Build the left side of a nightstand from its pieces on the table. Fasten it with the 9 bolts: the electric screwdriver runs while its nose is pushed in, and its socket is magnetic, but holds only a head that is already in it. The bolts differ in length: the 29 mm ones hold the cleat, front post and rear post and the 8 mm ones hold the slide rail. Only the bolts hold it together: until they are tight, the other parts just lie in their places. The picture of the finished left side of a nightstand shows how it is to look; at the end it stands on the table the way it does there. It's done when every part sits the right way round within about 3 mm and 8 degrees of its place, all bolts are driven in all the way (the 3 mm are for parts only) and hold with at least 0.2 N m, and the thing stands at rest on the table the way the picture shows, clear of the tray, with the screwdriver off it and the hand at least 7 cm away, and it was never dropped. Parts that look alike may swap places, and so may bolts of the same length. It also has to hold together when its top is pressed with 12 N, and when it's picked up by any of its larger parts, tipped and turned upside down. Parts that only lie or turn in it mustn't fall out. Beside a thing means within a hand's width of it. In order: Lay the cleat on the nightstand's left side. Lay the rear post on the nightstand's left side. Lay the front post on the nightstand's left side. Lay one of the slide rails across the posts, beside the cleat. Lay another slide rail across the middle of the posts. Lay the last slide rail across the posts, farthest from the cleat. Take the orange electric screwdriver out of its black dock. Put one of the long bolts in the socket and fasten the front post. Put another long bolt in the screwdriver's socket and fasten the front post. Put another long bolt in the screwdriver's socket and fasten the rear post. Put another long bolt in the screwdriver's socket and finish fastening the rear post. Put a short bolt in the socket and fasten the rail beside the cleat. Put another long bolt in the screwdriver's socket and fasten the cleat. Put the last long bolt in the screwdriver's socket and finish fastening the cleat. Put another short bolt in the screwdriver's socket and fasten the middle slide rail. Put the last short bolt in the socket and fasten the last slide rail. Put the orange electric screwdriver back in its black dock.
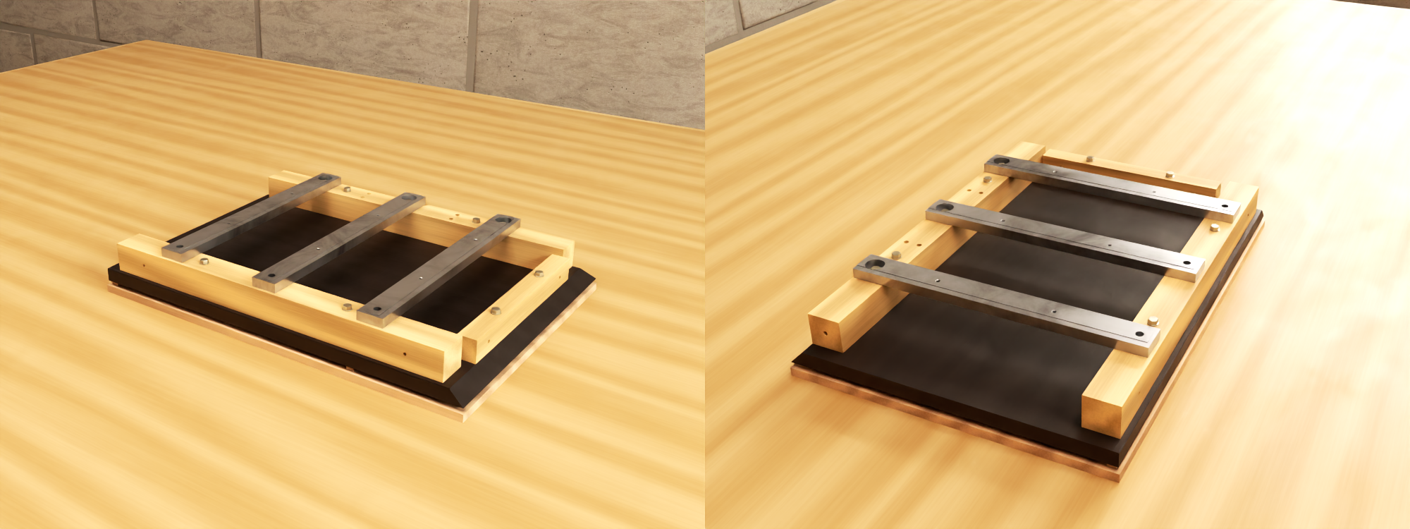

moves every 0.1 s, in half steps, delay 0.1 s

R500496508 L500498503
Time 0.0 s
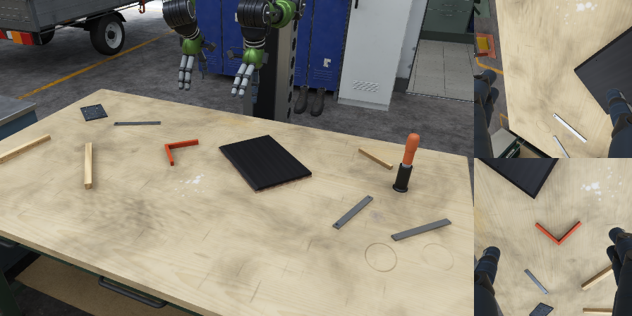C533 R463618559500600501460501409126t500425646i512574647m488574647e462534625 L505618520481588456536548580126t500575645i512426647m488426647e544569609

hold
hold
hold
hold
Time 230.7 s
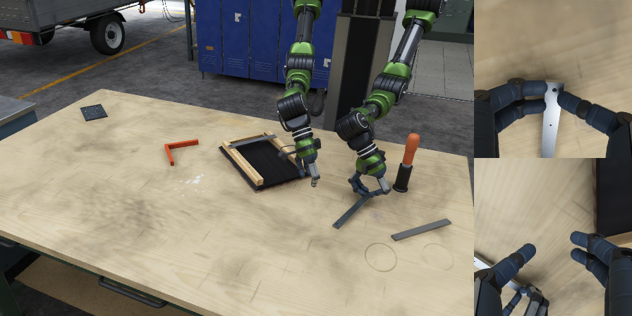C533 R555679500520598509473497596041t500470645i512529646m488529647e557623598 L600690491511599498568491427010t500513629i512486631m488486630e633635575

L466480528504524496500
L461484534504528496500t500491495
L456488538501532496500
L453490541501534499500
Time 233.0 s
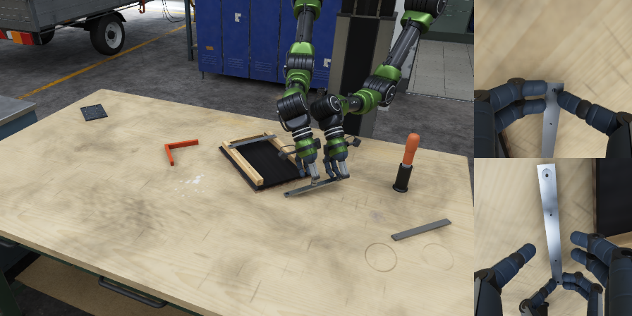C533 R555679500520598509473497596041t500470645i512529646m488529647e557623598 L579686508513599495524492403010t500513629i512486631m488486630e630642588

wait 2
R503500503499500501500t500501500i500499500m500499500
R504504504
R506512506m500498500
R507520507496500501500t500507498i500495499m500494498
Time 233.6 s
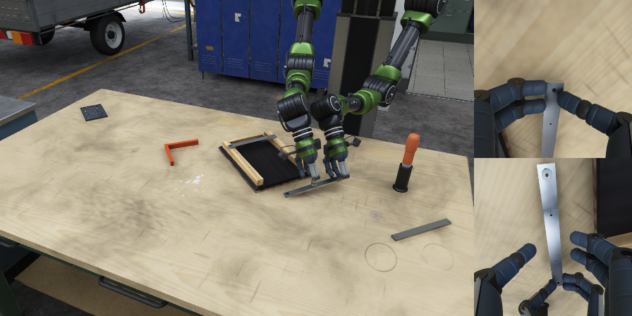C533 R555680501520598508473497596040t500471645i512528646m488528647e557624598 L579686508513599495524492403010t500513629i512486631m488486630e630642588

R509526508t500512497i500491498m500490498
R511530508496502501500t500514496i500490497m500490497
R510530507496502501500t500496501i500502501m500503501
R509528506 Li500506498
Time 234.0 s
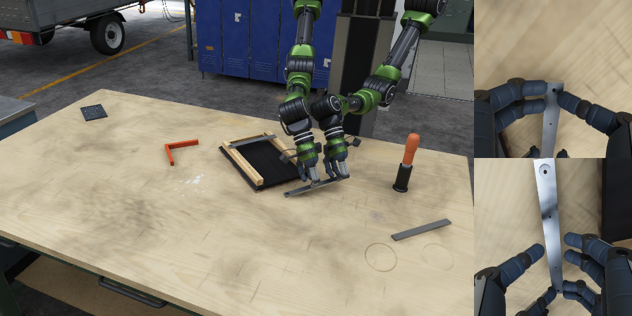C533 R556685501519598506474499597021t500482643i512520644m488519645e558627600 L579686508513599495524492403010t500513629i512486631m488486630e630642588

R507524504t500490503
R506518503m500503501
Lm500507496
hold
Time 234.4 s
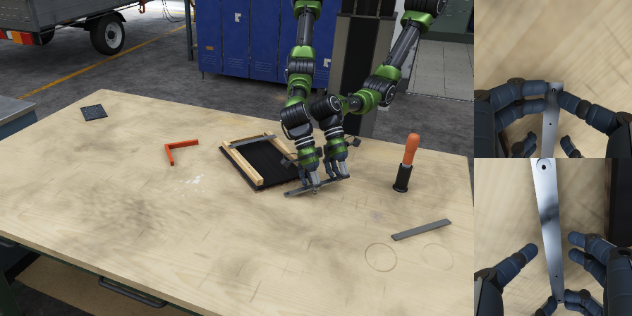C533 R557688502519598506474500597037t500473645i512526647m488526647e559628601 L579686508513599495524492403010t500513628i512485631m488486631e630642588

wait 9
Rt500504500i500496500m500496500
Rt500503499i500498499m500497499
Rt500507498i500495499m500495499
Rt500507498i500495499m500495499
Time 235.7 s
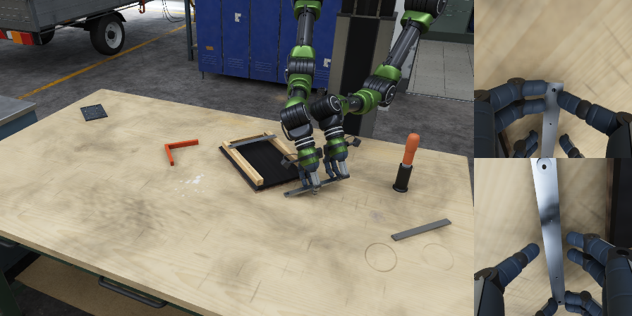C533 R557689501519598505474500597030t500476645i512523646m488523646e559628601 L579686508513599495524492403010t500513628i512485631m488486631e630642588

hold
Ri500497500m500496500
Rt500501500i500498500m500498500
Rt500502500i500497500m500497500
Rt500501501i500498500m500499500
Rt500502500i500498500m500498500
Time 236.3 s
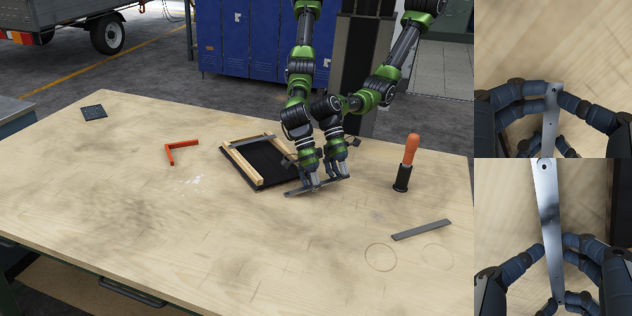C533 R557689502519598505474500597017t500483644i512517646m488517646e559628601 L579686508513599495524492403010t500513629i512485631m488486631e630642588

Rt500502500i500498500
Rt500503499i500497499m500496499 Lt500492495
Rt500503499
Rt500503499i500497499
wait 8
Rt500507498i500494498m500494498 Lt500489493i500509496m500509494
Rt500514494i500488496m500488496 Lt500486491i500511495m500511493
Rt500519491i500484494m500484494 L500498503t500492495i500507497m500507496
Lt500499499i500501499m500501499
Rt500518492m500484494 Lt500501500i500499500m500499500
Lt500503500i500497500m500497500
Lt500504500i500495500m500495500
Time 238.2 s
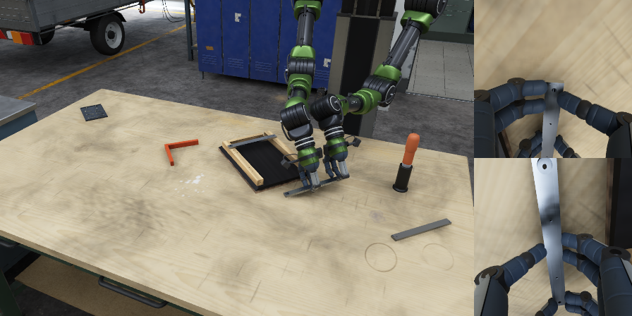C533 R557689502519598505474500597014t500485643i512516645m488516646e559628601 L579686508513599495524492403011t500513628i512485631m488485630e630642588

Ri500484494 Lt500507500i500494500m500494500
Lt500506501
Lt500505501
hold
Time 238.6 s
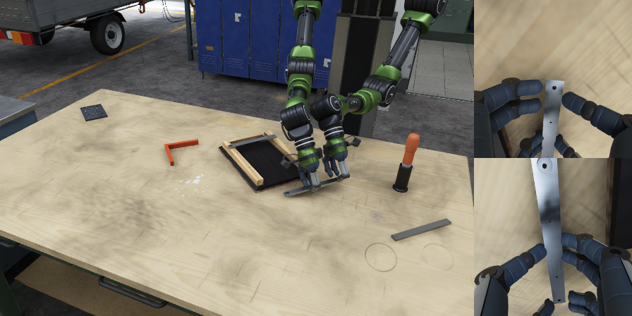C533 R557689502519598505474500597014t500485643i512516645m488516646e559628601 L579686508513599495524492403023t500520629i512480631m488480630e630642588

hold
L501496501t500504500i500497500m500497500
L501494501
L501486504
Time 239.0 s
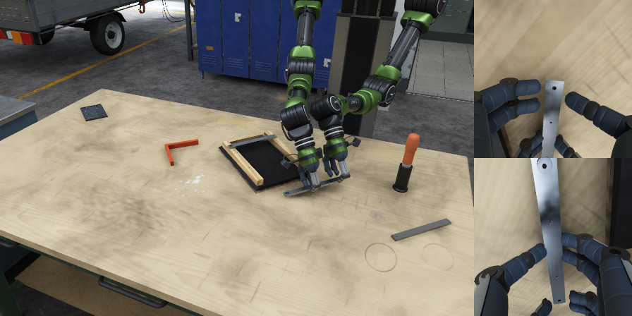C533 R557689502519598505474500597014t500485643i512516645m488516646e559628601 L579686508513599495524492403028t500523629i512478631m488478630e630642588

R500494503 L503472506
R500492503 L506458508
R500488503 L509444508
R501486504t500517493 L511438508
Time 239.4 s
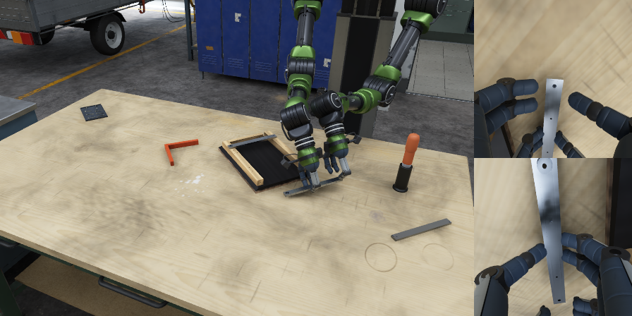C533 R557688502519598505474500597014t500485643i512516645m488516646e559628601 L579682508513599495524492403032t500525629i512476631m488476631e630642588

R503484503 L510440507
R503482503m500484493 L509450506
R501486501 L506468506
hold
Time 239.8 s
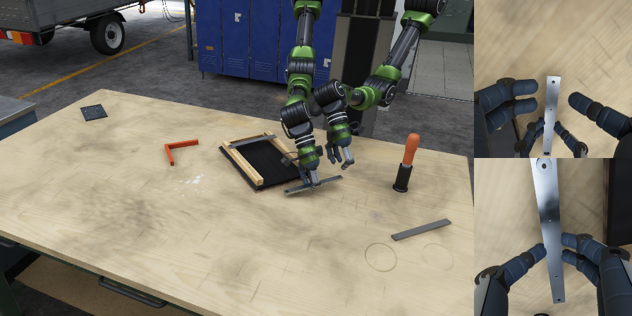C533 R557686502519598505474500597014t500485643i512516645m488516646e559628601 L581673509512599495524492403032t500525629i512476631m488476631e630642588

Rt500518492
Ri500485494
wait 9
R500490503
R500482503
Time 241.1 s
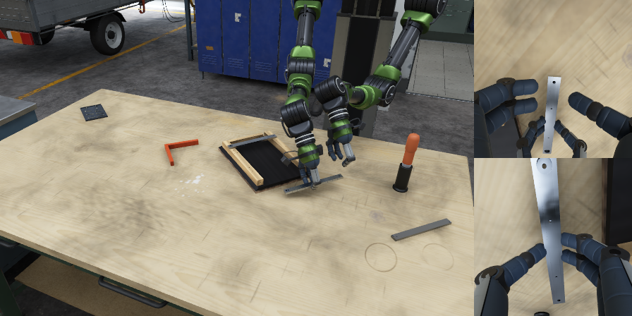C533 R557686502519598505474500597014t500485643i512516645m488516646e559628601 L581672510513599495524492403032t500525629i512476631m488476631e630642588

R501466504
R501452504
R497442506
R492438509500498500500
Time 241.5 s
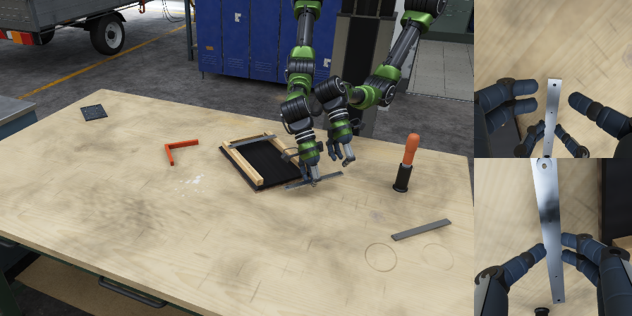C533 R557681502519598505474500597014t500485643i512516645m488516646e559628601 L581672510513599495524492403032t500525629i512476631m488476631e630642588

R476444518
R461452531500496503500
R439464550500494503500
R424472565501494504500
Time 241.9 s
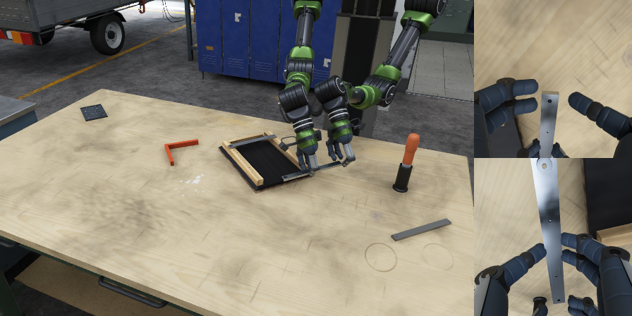C533 R553673505518598505473500596014t500485643i512516645m488515645e557630603 L581672510513599495524492403032t500525629i512476631m488476631e630642588

R415480577501492504500i500484494m500485494
R414482584500492506500i500481492m500490496
R416484588500490506500m500488495
R420484592500490506500t500516493
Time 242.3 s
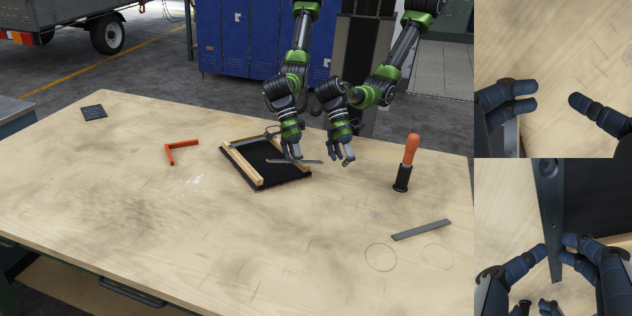C533 R540670516515599506469499595012t500486643i512517646m488513645e551637611 L581672510513599495524492403032t500525629i512476631m488476631e630642588

R425484598501490507500
R430484599501490507500
R437484603501490507500
R441484605501490507500 L501498501
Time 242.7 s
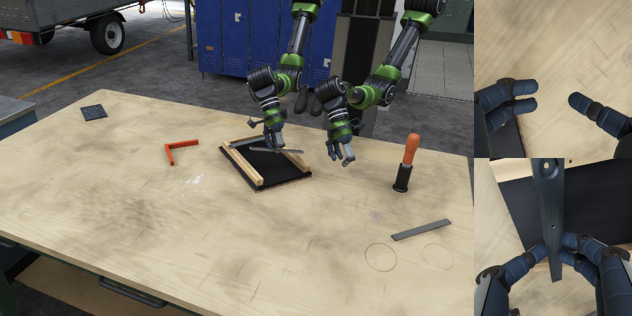C533 R527667531511599506464498593012t500486643i512517646m488513645e548643620 L581672510513599495524492403032t500525629i512476631m488476631e630642588

R448484603501490507500
R455482596501492507500m500489495
R468484578501494507500
R478488557501496504500
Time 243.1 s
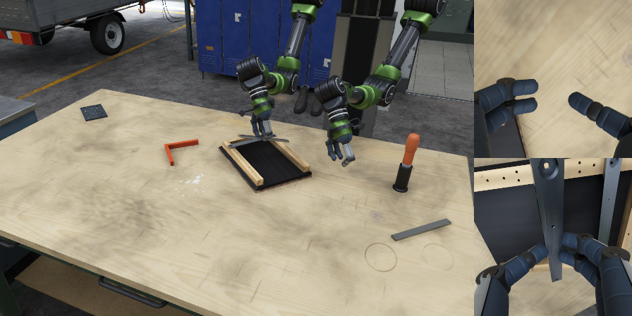C533 R518665547507600506459497591012t500486643i512517646m488513645e546648628 L581672510513599495524492403032t500525629i512476631m488476631e630642587

R489494534
R494496517501498501500
hold
hold
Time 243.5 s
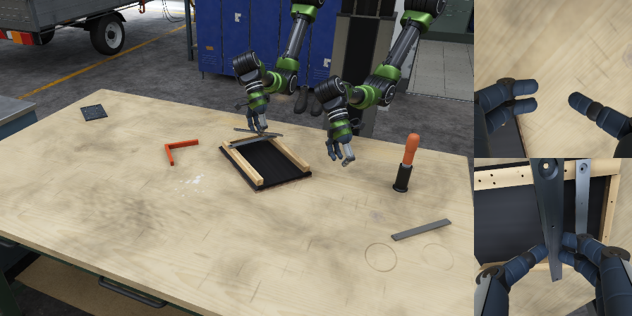C533 R516664553505600507458496591012t500486643i512517646m488513645e546649630 L581672510513599495524492403032t500525629i512476631m488476631e630642587

R503496503i500480491
hold
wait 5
Rm500489496
hold
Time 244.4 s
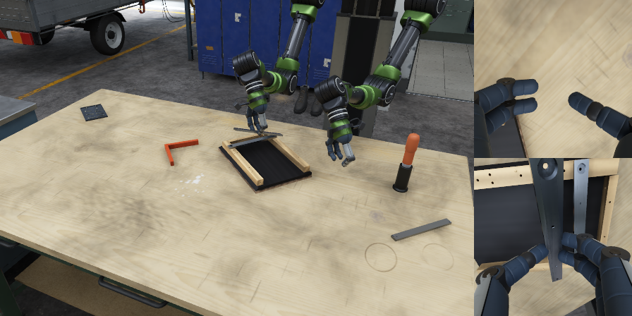C533 R516664553505600507458496591011t500486643i512517646m488513645e546649630 L581672510513599495524492403032t500525629i512476631m488476631e630642587

hold
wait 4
Rt500515494
hold
hold
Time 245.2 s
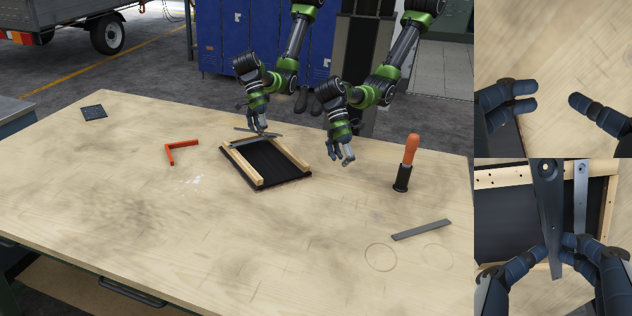C533 R516664553505600507458496591011t500486643i512517646m488513645e546649630 L581672510513599495524492403032t500525629i512476631m488476631e630642587

hold
hold
hold
hold
Rt500516493
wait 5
Ri500480490
hold
hold
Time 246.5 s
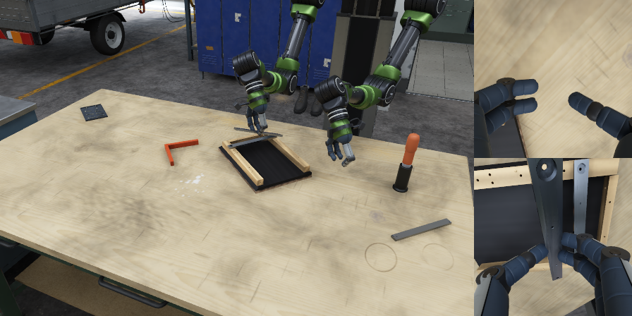C533 R516664553505600507458496591011t500486643i512516645m488513645e546649630 L581672510513599495524492403032t500525629i512476631m488476631e630642587

Ri500480491
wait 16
Rt500516494
hold
hold
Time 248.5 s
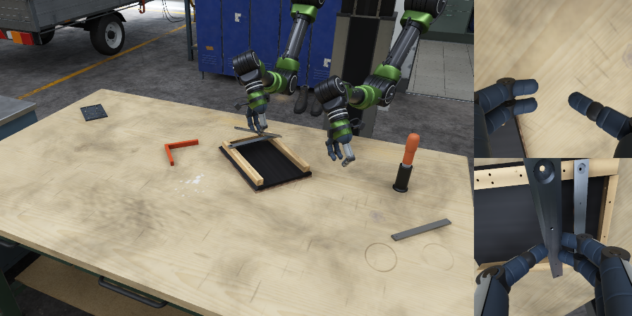C533 R516664553505600507458496591012t500486644i512516645m488513645e546649630 L581672510513599495524492403032t500525629i512476631m488476631e630642587

Rt500516493
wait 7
Rm500490496
hold
hold
